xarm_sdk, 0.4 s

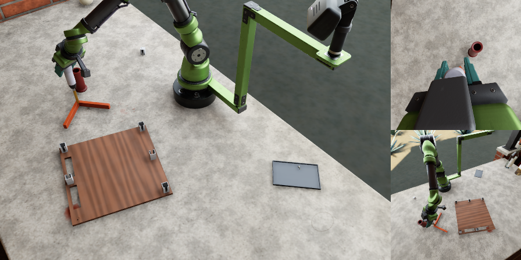R 396 -233 173, 16 -55 -82, -96 -28 0, 39. Camera 659 857 970, -41 -54 -74, -79 61 0
arm.set_servo_cartesian([396.2, -233.4, 172.8, 179.9, -34.8, -73.9])
arm.set_gripper_position(354)

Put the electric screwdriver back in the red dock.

arm.set_servo_cartesian([396.7, -233.2, 174.6, 180.0, -34.8, -73.0])
arm.set_gripper_position(263)
